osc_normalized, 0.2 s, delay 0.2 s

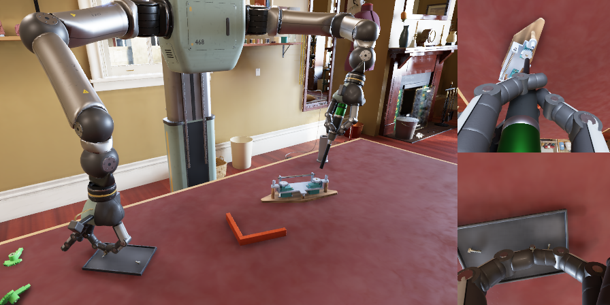R 465 -508 791, -1 -10 -100, -71 -70 7, 0, tips 0 -8 127, 23 96 135, 0 5 129, -23 92 137. L 535 221 985, 3 -40 -92, 100 1 3, 22, tips 0 10 145, 23 5 140, 0 -30 149, -23 2 142. Base. Camera 1122 -569 1256, -79 50 -35, 54 84 -2

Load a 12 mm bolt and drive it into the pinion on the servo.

[0.001, 0.025, 0.028, 0.019, -0.012, -0.280, 1.00, 0.000, 0.000, 0.000, 0.000, 0.000, 0.000, 0.000, 0.000, 0.000, 0.000, 0.000, 0.000, 0.000, 0.000, 0.000, 0.000, 0.000, 0.000, 0.89, 0.000, 0.000, 0.000, 0.000, 0.000, 0.000, 0.000, 0.000, 0.000, 0.000, 0.000, 0.000, 0.000, 0.000, 0.000]
